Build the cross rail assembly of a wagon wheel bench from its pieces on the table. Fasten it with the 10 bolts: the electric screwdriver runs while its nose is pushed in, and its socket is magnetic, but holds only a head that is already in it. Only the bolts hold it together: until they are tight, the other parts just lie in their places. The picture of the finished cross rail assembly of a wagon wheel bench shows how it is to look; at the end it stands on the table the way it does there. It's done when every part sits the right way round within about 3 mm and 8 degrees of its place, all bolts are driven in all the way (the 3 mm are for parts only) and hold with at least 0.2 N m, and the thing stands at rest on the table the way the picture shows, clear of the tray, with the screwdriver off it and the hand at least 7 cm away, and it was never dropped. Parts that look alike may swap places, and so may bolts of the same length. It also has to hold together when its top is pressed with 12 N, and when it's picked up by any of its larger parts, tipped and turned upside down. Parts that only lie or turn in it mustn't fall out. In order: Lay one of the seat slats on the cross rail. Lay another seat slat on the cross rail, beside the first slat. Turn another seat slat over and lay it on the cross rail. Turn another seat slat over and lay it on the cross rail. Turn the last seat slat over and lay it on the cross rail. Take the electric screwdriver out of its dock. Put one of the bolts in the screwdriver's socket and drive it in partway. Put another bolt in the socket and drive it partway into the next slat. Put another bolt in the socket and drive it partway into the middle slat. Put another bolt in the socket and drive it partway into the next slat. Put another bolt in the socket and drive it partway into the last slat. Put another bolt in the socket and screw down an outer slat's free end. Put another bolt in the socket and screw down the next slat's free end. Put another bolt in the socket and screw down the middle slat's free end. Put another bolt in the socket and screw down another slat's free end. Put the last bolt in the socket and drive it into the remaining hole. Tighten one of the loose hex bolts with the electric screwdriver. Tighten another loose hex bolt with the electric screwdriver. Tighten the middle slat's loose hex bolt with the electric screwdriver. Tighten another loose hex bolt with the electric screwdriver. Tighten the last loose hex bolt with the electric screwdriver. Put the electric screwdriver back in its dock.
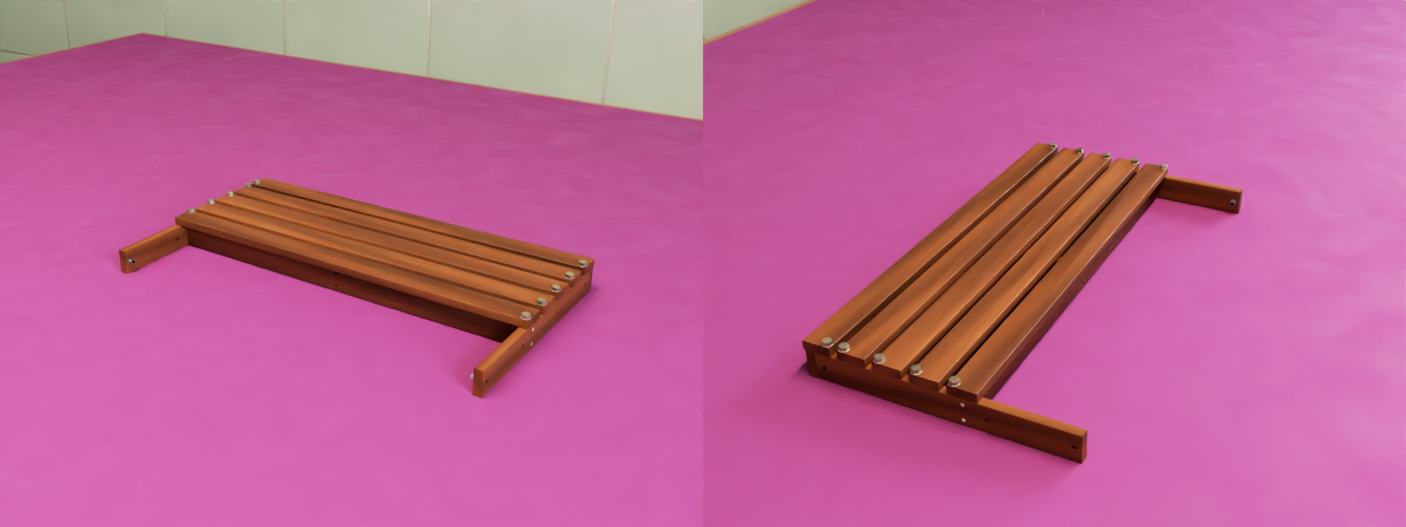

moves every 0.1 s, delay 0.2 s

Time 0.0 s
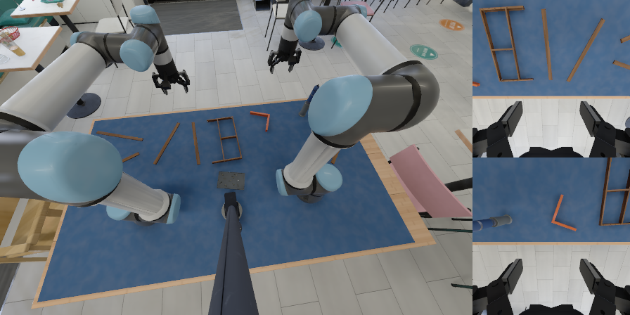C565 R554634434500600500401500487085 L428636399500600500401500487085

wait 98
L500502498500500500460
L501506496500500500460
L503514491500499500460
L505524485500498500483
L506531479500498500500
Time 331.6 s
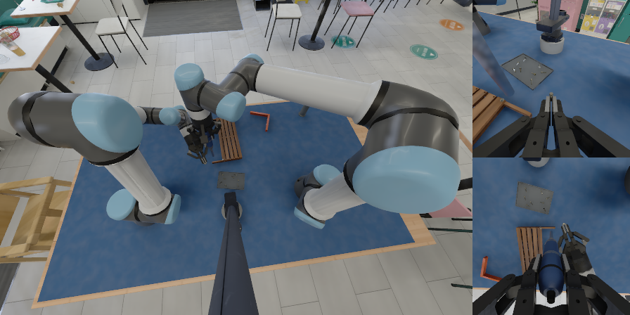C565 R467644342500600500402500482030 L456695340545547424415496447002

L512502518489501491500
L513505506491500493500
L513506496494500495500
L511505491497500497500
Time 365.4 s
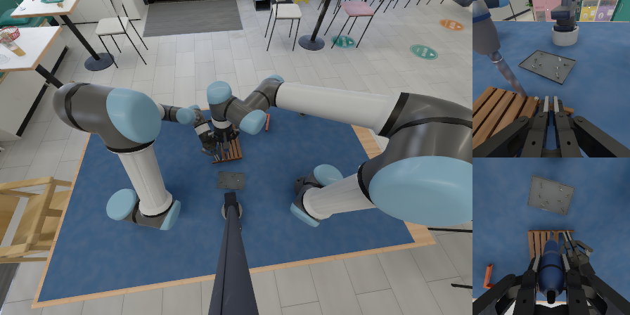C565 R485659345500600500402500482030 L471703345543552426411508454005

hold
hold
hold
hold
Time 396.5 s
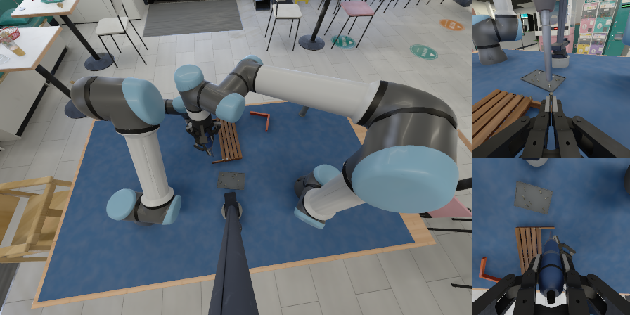C565 R467644342500600500402500482030 L463696349549522416413501450002

L504502494
hold
hold
hold
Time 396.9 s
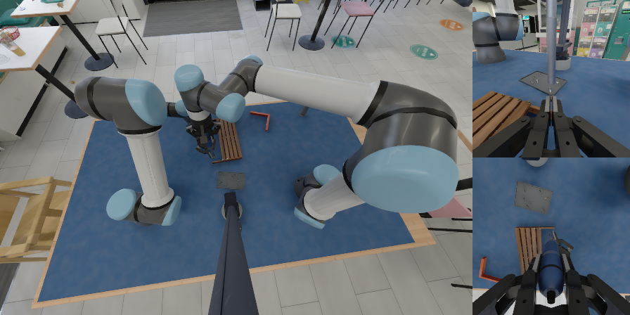C565 R467644342500600500402500482030 L465697346549521416414500450002

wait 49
R500500500
R499503501
R499506502
R499507502
R499505502
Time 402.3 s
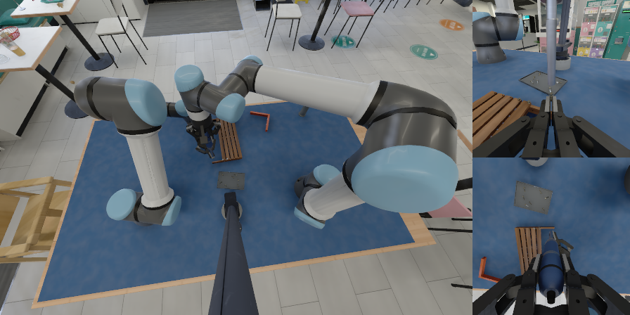C565 R467645343500600500402500482030 L465697346549522416414500450002

R500503501
R500501500
hold
hold
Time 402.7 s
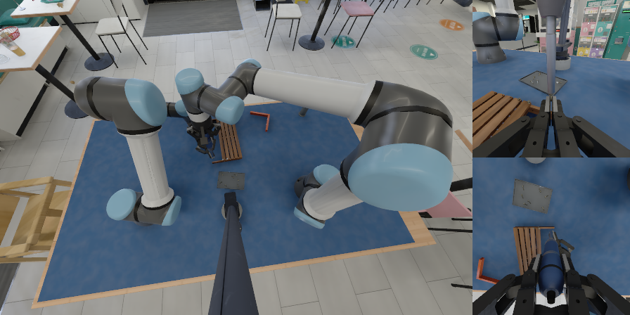C565 R466648343500600500402500482030 L465697346549522416414500450002

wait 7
R500501500
R500502500
R500503500
R500504500
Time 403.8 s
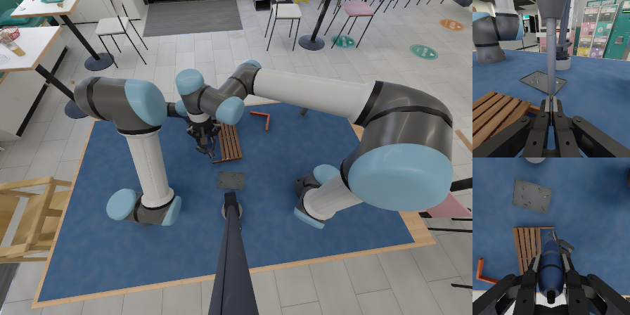C565 R466648343500600500402500482030 L465697346549522416414500450002

R500505500
R500505500
R500505500
R500505500
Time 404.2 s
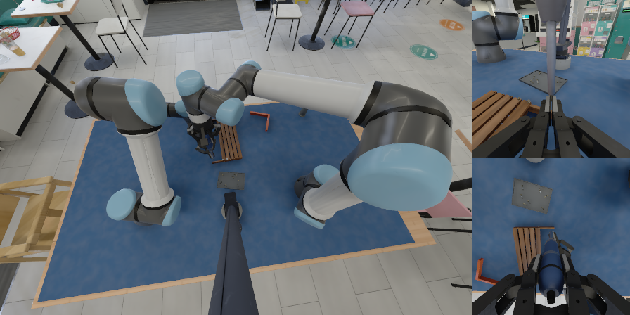C565 R466649343500600500402500482030 L465698346549522416414500450002

R501505500
hold
R500504500
R500504500
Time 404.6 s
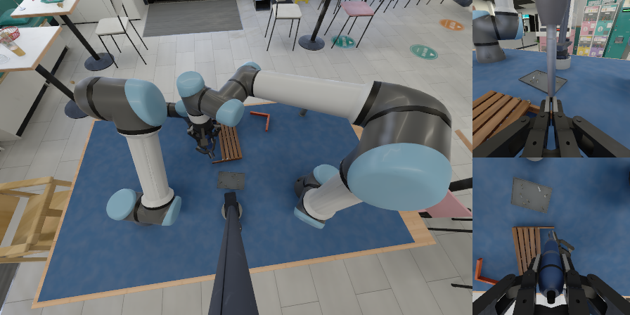C565 R466650343500600500402500482030 L465697346549522416413500450002

R500501500
R501498499
R501498499
hold
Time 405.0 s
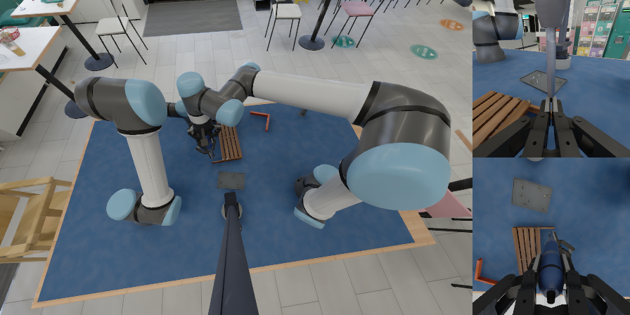C565 R466650343500600500402500482030 L465697346549522416413500450002

hold
hold
hold
hold
hold
R500500500
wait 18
L500500500500500500514
L500500500500500500504
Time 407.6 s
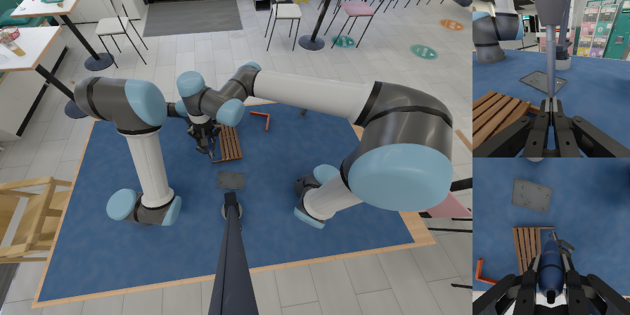C565 R466649343500600500402500482030 L465697346549522416414500450002

R501500499 L499500501
R503498496 L498503503
R507497493 L499505504501500500500
R513498496 L501506502504500501500
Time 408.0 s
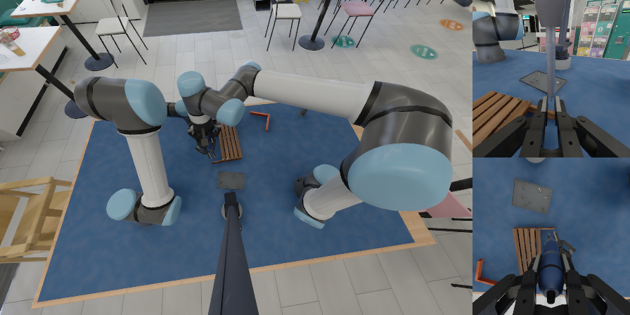C565 R467650342500600500402500482030 L464698347549522416414500450010

R521500501 L504505500508500502500
R530502506 L508504497512501503500
R536503509 L510503495514502504503
R536504509 L510502495514502504503
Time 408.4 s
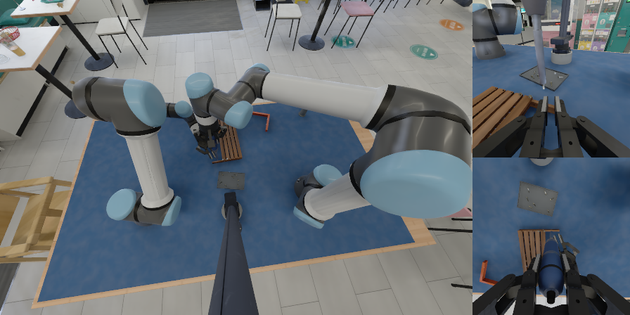C565 R476650342500600500402500482030 L466700347548532418413503450010

R531504508 L510502497513501503495
R523505506 L509501498511501503500
R515505504 L506502498508501502500
R508506502 L503503499505500501500
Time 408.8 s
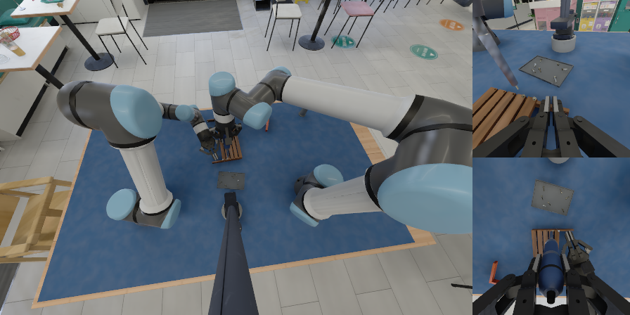C565 R489652346499600500402499482030 L470701345544549424412508454005

R503506501 L501505499503500501500
L501506500
L500505500
L500504500
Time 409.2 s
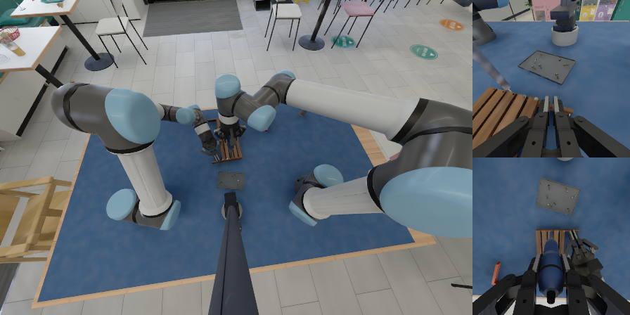C565 R492655346500600500402500482030 L471703345543553427411509455005

hold
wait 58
R500500500
R500501500
R499502500
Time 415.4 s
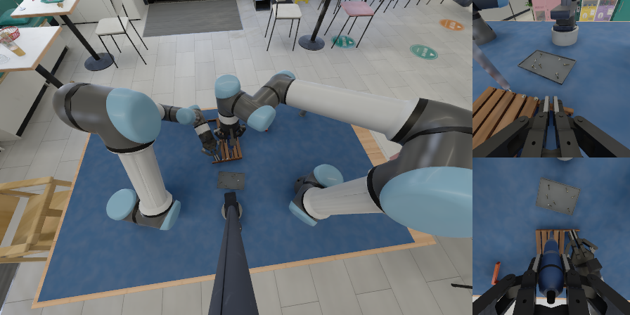C565 R491655346500600500402500482030 L471703345543552426411508455005

R499502500
R499502500
R500501501
hold
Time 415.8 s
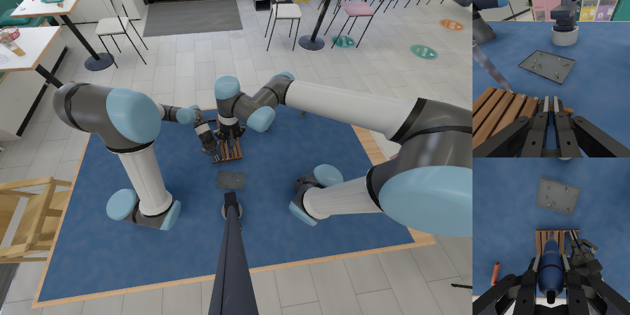C565 R491656346500600500402500482030 L471703345543552426411508455005

hold
hold
hold
hold
R500500500
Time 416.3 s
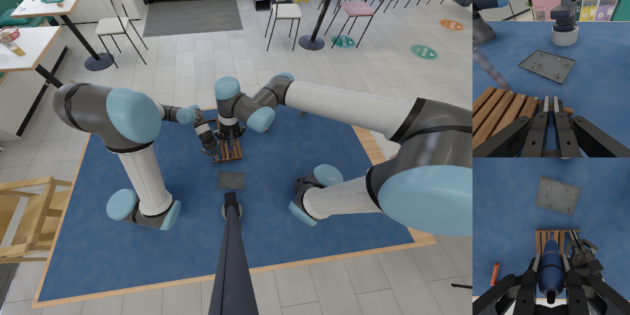C565 R491656346500600500402500482030 L471703345543552426411508455005

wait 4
R500500500
R500501500
R500501500
R500501500
R500501500
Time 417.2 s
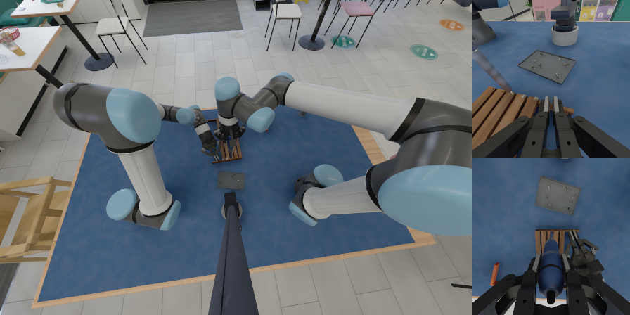C565 R491657346500600500402500482030 L471703345543552426411508455005

hold
hold
hold
hold
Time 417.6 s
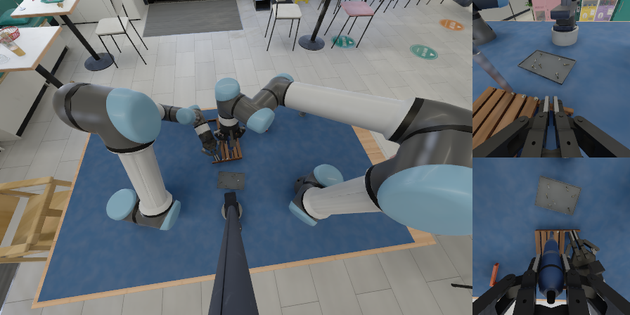C565 R491657346500600500402500482030 L471703345543552426411508454005

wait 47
R500500500
R500501500
R500502500
R500502500
hold
R500501500
hold
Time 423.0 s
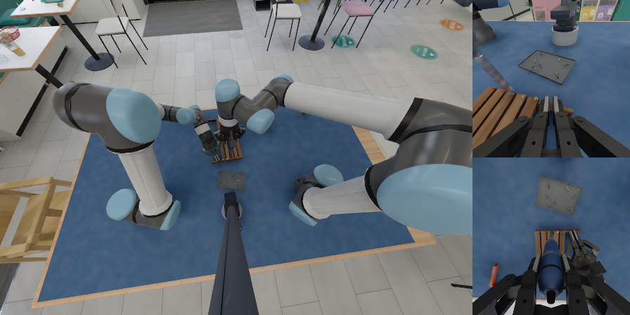C565 R491658346500600500402500482030 L471703345543552426411508454005

hold
hold
hold
hold
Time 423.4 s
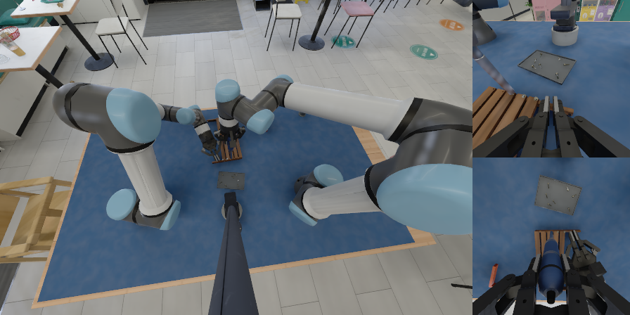C565 R491659346500600500402500482030 L471703345543552426411508454005

hold
hold
hold
hold
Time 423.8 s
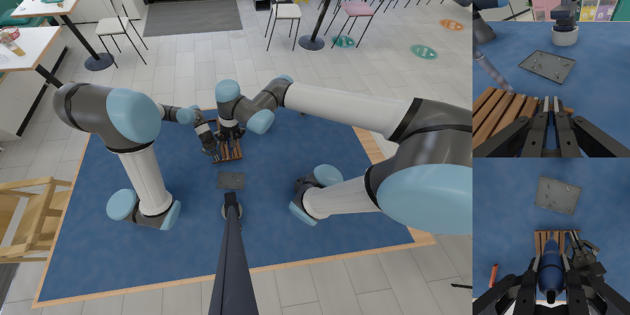C565 R491659346500600500402500482030 L471703345543552426411508454005

hold
hold
hold
hold
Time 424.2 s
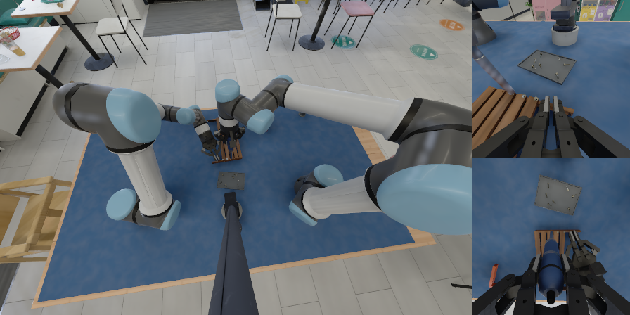C565 R491659346500600500402500482030 L471703345543552426411508454005

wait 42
R500501500
R499503500
R499504500
R500504500
R501504499
hold
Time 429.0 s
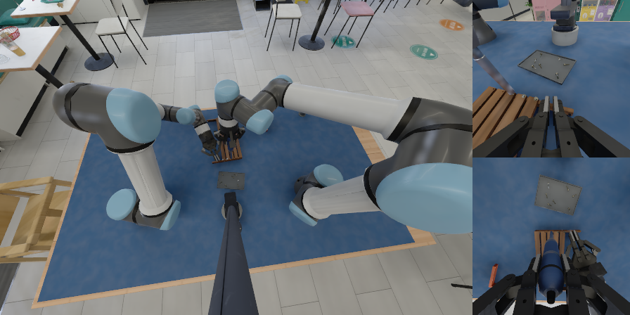C565 R491659346500600500402500482030 L471703345543552426411508454005

R500503500
hold
hold
hold
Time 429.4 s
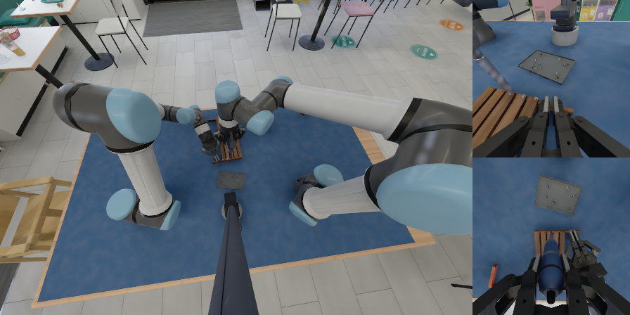C565 R491659346500600500402500482030 L471703345543552426411508454005

hold
hold
hold
hold
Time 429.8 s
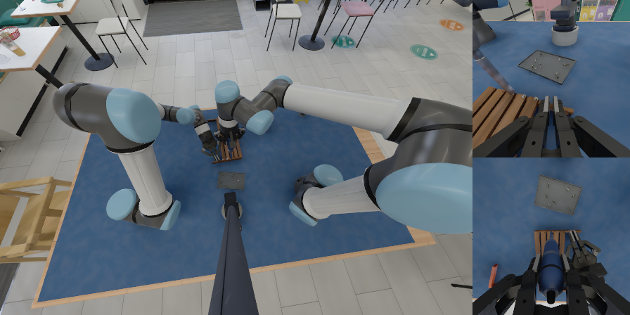C565 R491659346500600500402500482030 L471703345543552426411508454005

hold
hold
hold
hold
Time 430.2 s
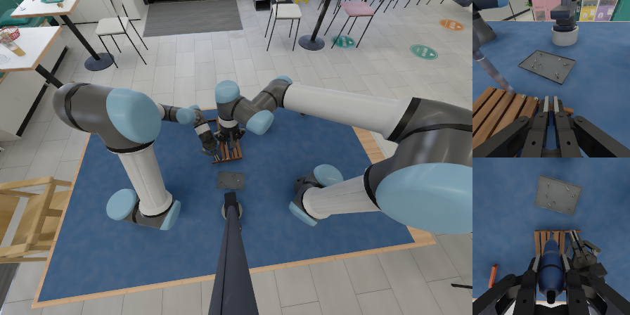C565 R491659346500600500402500482030 L471703345543552426411508454005

hold
hold
hold
hold
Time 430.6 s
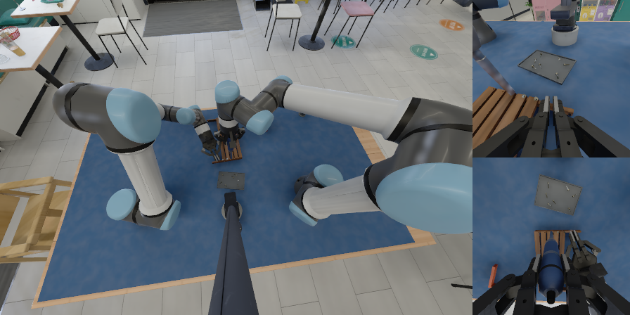C565 R491660346500600500402500482030 L471703345543552426411508454005

hold
hold
hold
hold
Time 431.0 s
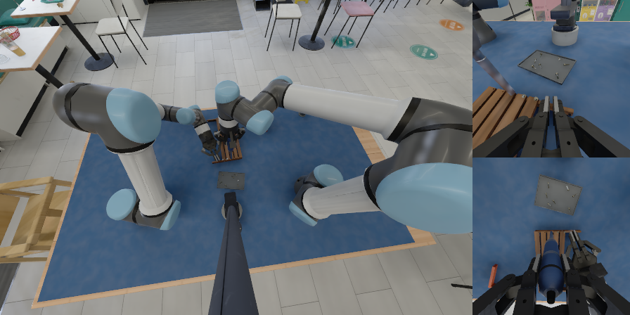C565 R491660346500600500402500482030 L471703345543552426411508454005

hold
hold
hold
hold
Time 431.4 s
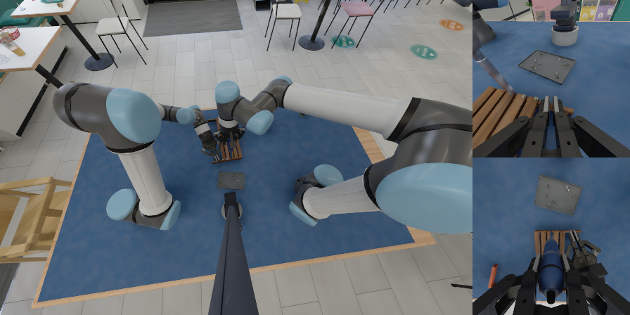C565 R491660346500600500402500482030 L471703345543552426411508454005

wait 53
R500498500
R500492500
R501485500
R502477500
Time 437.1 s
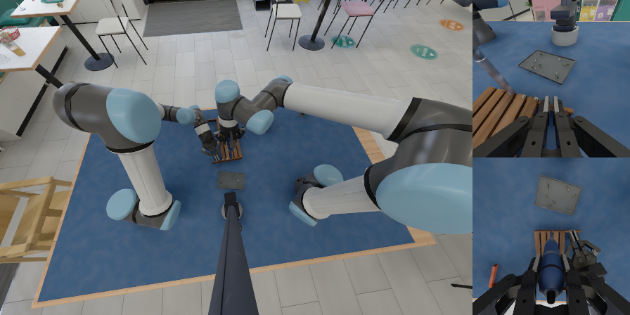C565 R491659346500600500402500482030 L471703345543552426411508454005

R507473500
R512469500
R515469500 L498501503
R514473500 L495497507501500500504
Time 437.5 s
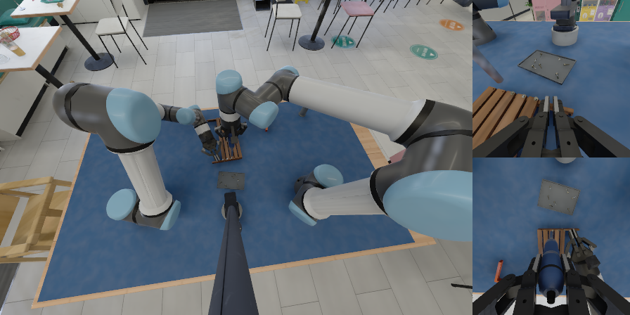C565 R494647346500600500402500482030 L471703345543552426411508454005

R510480500 L491492507503500501500
R507486501 L489487502505500502500
R504494501 L487488490508501503500
L486493477512502505500
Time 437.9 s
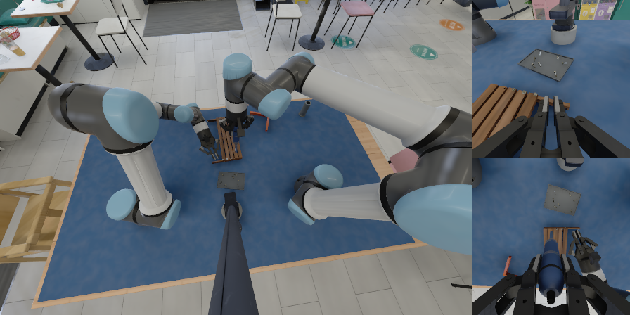C565 R499638346500600500402500482030 L468699347542556429411509455007

R500499500 L487497466515502507500
L490499460516501508500
L496500458516502508500
L503500461516502508500
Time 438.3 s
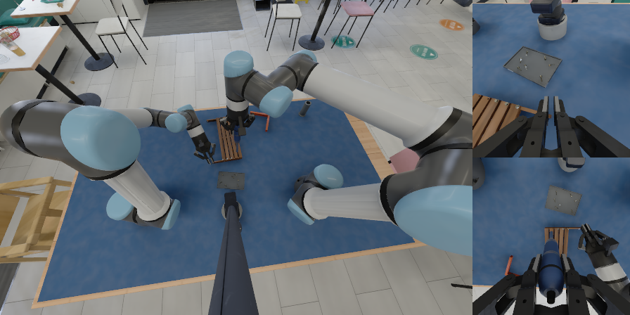C565 R499638346500600500402500482030 L462698333535573441410510459008

L511499463516502508500
L519499465516502508500
L527500472516502508500
L533500480516502508500
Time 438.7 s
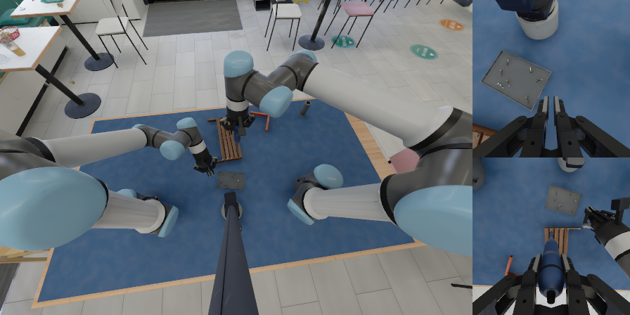C565 R499638346500600500402500482030 L467698317523588460407508464008

L538499488515502508500
L542499494516503508500
L542501500515503507500
L541502503514502507500
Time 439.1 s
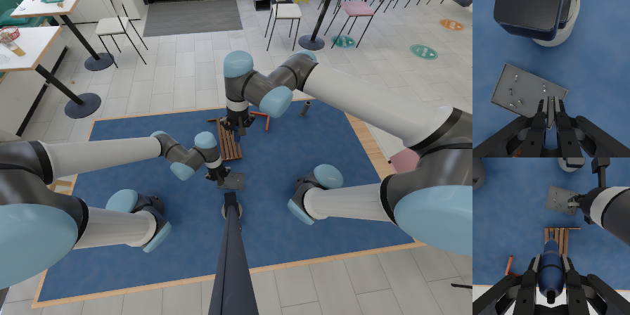C565 R499638346500600500402500482030 L483697311510598482405504469008

L533507504511501505500
L524513503508501503500
L514515502505501502500
L505512501
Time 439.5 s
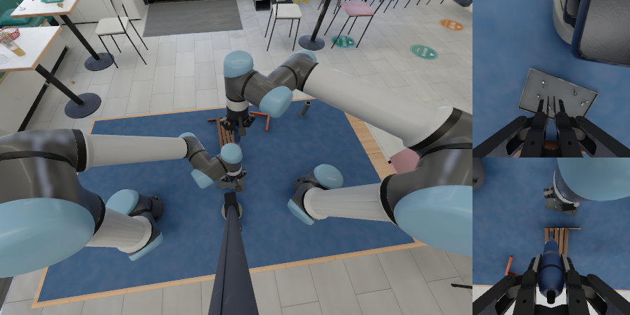C565 R499638346500600500402500482030 L498700312501600499404500471008

L501507501
hold
hold
hold
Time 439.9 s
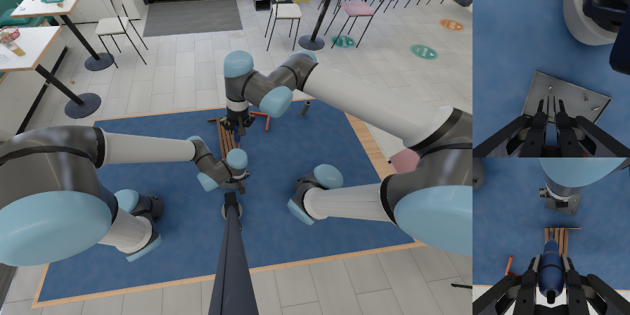C565 R499638346500600500402500482030 L499704312500600500404500472008

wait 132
L500499502500499500500
L500499505500497500500
L500498509500495500500
L500497513500493500500
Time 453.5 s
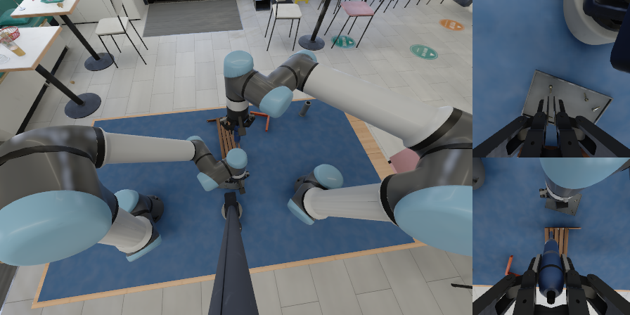C565 R499638346500600500402500482030 L499703313500600500404500471008

L500497513500492500500
L500499511500494500500
L500502507500496500500
L500504503
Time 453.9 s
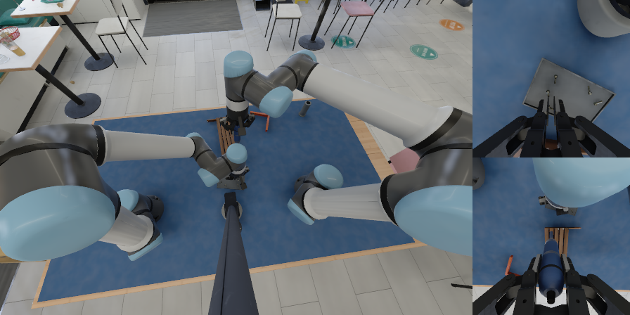C565 R499638346500600500402500482030 L499702318500600500408500461008

L500504501
hold
hold
hold
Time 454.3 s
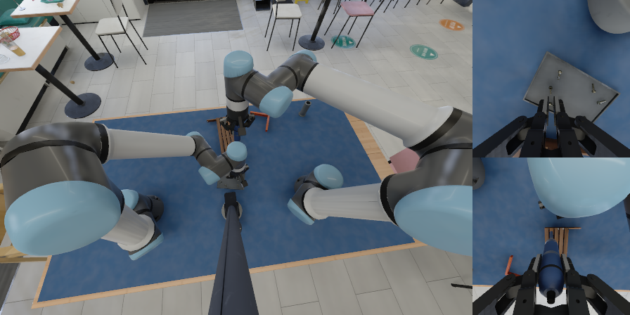C565 R499638346500600500402500482030 L499704319500600500409500459008

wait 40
L500500500501500501500
L500501500502500501500
L501503499504501502500
L502505498507502503500
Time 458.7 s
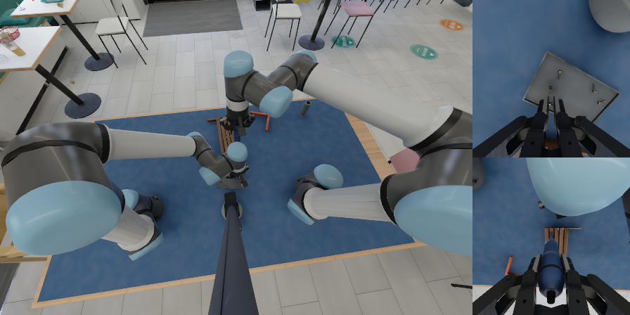C565 R499638346500600500402500482030 L499704320499600502409500459008

L503505498508503503500
L502504498506502503500
L501503499504501502500
L500502499
